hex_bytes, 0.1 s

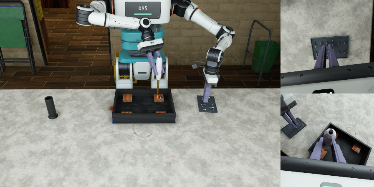R 97 586 1076, 30 77 -57, -89 0 -46, 28. L 353 740 1053, -1 100 0, 4 0 100, 9. Base. Camera 781, 0 56 83, 100 0 0

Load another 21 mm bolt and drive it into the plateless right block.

800800800800800800FFA7FF7FD82A800800800ED6800800800
